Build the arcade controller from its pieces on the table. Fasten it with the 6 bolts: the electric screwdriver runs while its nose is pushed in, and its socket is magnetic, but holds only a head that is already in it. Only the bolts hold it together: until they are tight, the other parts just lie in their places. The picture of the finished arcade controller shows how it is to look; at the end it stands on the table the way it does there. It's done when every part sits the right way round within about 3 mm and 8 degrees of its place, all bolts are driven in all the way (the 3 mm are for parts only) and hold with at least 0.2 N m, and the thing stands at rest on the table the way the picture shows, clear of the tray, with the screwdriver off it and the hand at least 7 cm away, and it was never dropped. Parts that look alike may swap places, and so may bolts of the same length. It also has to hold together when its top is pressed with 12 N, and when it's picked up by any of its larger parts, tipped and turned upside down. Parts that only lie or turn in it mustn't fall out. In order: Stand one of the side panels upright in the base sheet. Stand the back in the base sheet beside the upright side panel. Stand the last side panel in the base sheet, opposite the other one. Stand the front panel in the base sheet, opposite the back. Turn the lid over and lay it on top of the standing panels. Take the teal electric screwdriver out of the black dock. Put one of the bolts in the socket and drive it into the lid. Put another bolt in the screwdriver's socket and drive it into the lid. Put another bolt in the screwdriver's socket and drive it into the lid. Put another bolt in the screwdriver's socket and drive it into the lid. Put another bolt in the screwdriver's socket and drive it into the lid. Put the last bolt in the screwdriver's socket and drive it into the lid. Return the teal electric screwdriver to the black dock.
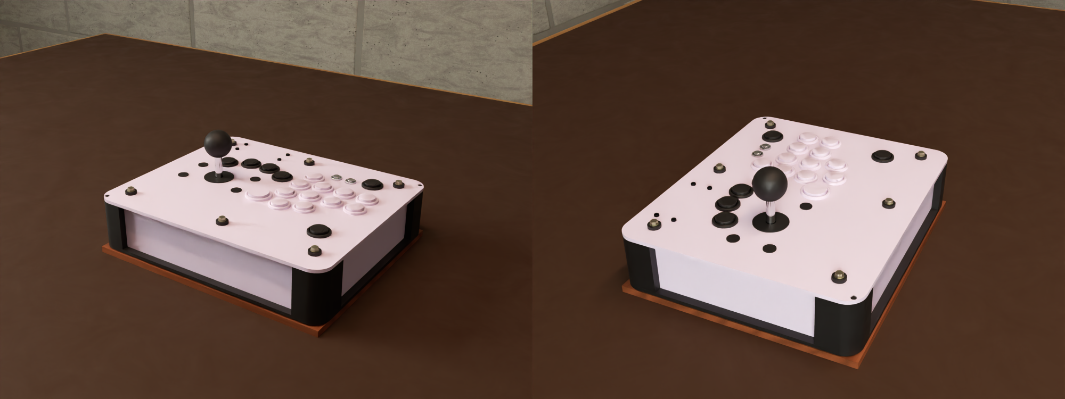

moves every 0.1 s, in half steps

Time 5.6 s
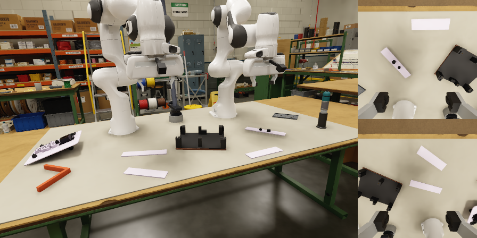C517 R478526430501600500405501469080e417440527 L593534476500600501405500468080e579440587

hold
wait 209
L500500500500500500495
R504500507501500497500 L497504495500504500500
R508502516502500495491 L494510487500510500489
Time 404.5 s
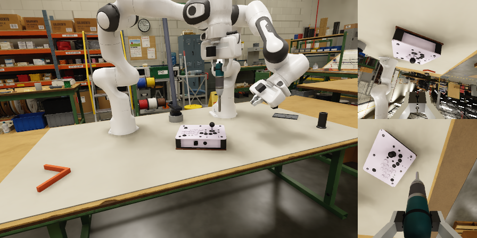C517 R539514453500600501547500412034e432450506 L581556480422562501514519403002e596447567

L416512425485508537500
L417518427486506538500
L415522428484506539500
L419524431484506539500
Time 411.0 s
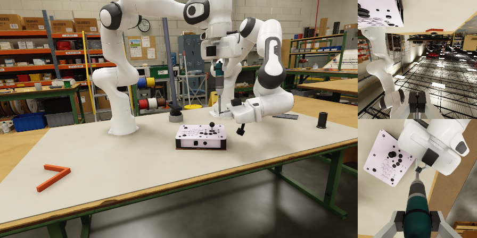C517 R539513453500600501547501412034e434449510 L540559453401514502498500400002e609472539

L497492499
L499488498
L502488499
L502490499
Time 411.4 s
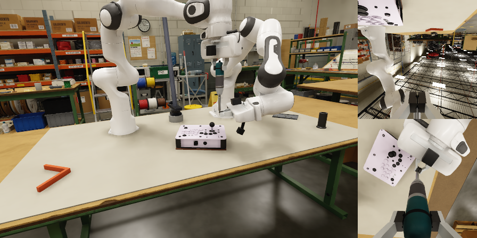C517 R539513453500600500547500412034e434449510 L539558453401514502498500400002e609472540

L500492500
hold
L500498500
L500502500
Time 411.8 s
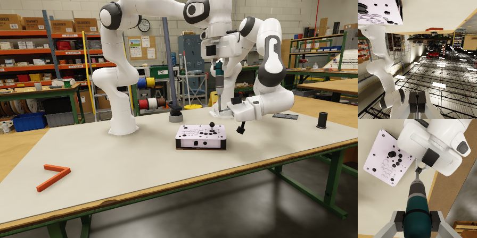C517 R539513452500600500547500412034e434449510 L540557453401514502498500400001e609471540

L500506500
R500504500
hold
hold
hold
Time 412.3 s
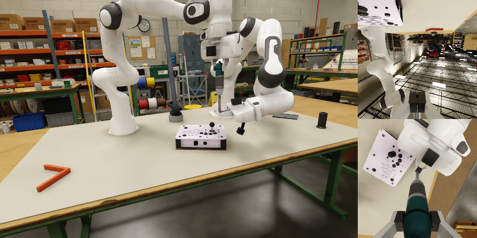C517 R539513452500600500547500412034e434449510 L539558453401514502498500400001e609472539

hold
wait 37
L500500500500500500516
hold
hold
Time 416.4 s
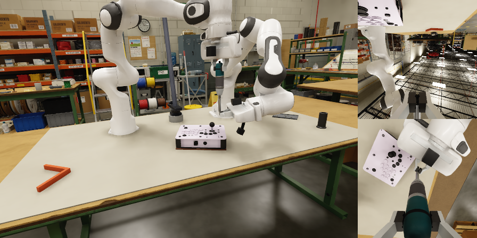C517 R539514452500600501547501412034e434449510 L540558453401514502498500400011e609472539

hold
hold
L509498500
L520496499
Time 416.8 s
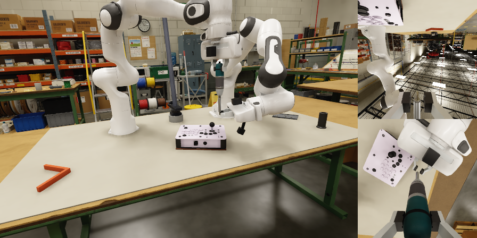C517 R539514452500600501547501412034e434449510 L541558453401514502498500400017e609472540

R496502502 L543498506495500498500
R490508507 L563500514489504496503
R479520517 L575506534473508491500
R469532524 L573514558456514484496
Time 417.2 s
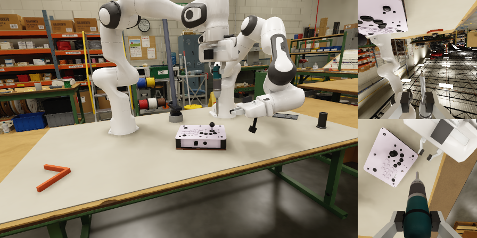C517 R536517455500600501547500412034e433448512 L554559458402519504493485401020e612469543

R459546534 L571518572447516479500
R449554541 L574520577445518478492
R448556544 L574520577444520476500
R451552540 L571522576445522478500
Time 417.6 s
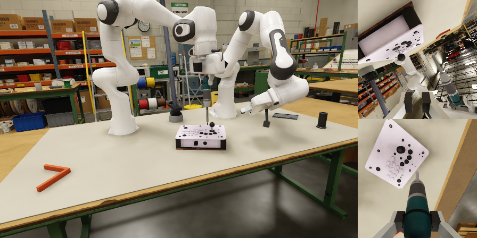C517 R526529463500600500547500412034e428443522 L570563474407536504476449418012e611460554

R460544533 L569522575446526477500
R469536524 L570524575448528476500
R480528514 L572522574449530478500
R492520506 L573522575451532477503
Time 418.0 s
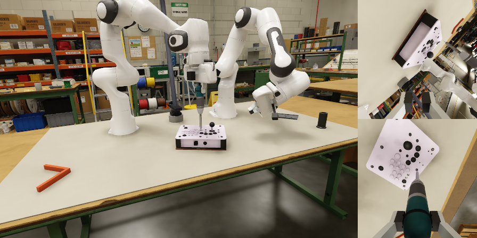C517 R520537468500600501547500412034e426442528 L585568490415552505453427450012e608452564

R499514503 L571522576453534477500
R502512499 L571522576453536477497
R502508499 L573524575455538477500
L575522575457540477500
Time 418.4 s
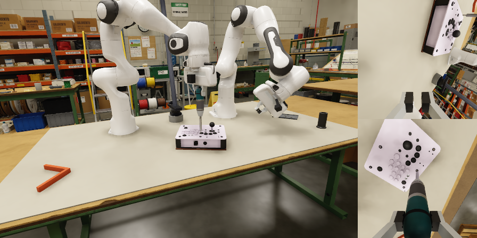C517 R520539468500600501547501412034e427442526 L601573506426567505433426493011e603447572

L573520575458542478500
L573520575460542477500
L573520575462544477500
L576520576464546477500
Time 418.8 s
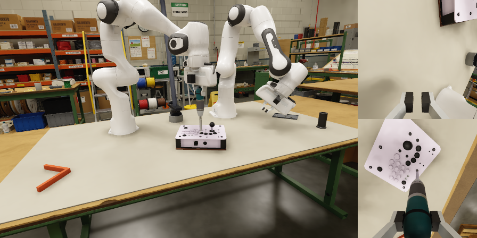C517 R520539468500600501547501412034e427442526 L616577522439579504427442537011e599444578

L576520576468548476500
L573520575471550477500
L573518575471552477500
L574522577472552476500
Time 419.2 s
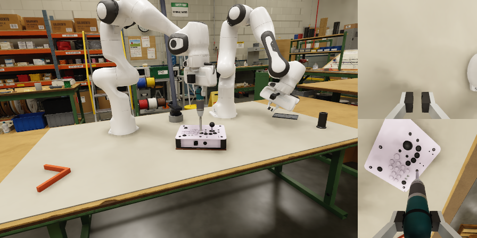C517 R520539468500600501547501412034e427442526 L632581538454589504441466573011e598443583

L577522576475554477500
L577524574480554477500
L577524576481554476500
L576524576481556476500
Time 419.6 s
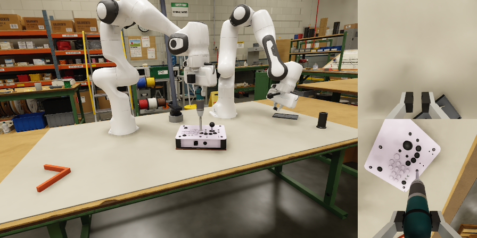C517 R520539468500600501547501412034e427442526 L647585552469595504467485593011e601443586

L575524579484556477500
L572524578488558477500
L573522575490556476500e541512529
L573520571492554475500
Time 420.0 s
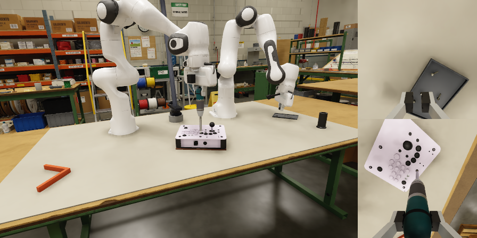C517 R520539468500600501547500412034e427442526 L664590570488599503513499599011e609445591

L562518563494548479500
L548514552494540483500
L534510537496528487500
L522506522497516490500
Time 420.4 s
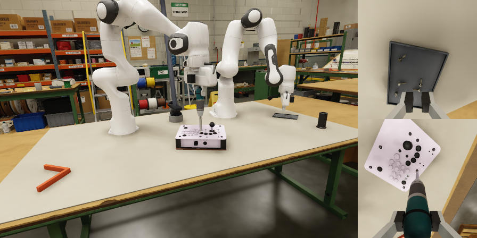C517 R520539468500600501547501412034e427442526 L673593579499600501538500592011e615448596

L512502510500508496500
L506500504
hold
hold
L500500500
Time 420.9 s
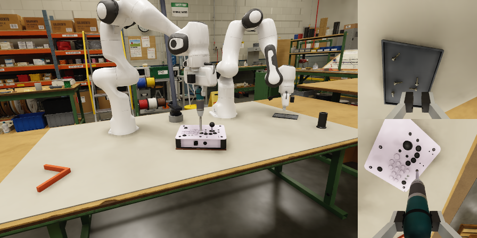C517 R520539468500600501547501412034e427442526 L675593581501600501541499591011e616448596

hold
hold
hold
hold
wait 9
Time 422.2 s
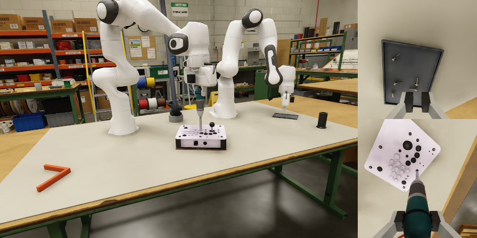C517 R520539468500600501547501412034e427442526 L674593581501600501541499591011e616448596

hold
hold
hold
hold
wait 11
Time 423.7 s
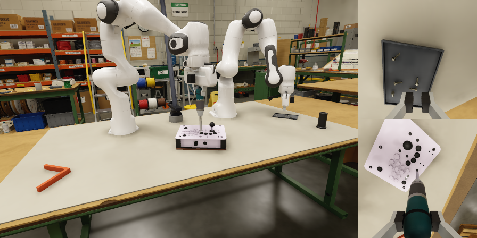C517 R520539468500600501547501412034e427442526 L674593581501600501541499591011e616448596

hold
hold
hold
hold
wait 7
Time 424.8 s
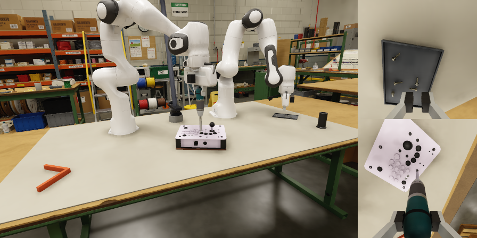C517 R520539468500600501547501412034e427442526 L674593581501600501541499591011e616448596

R500504500 L500506500500502500500
R497512499 L500514500500504500500
R497516499 L500524500498506501500
R499512498 L501532502498508501500
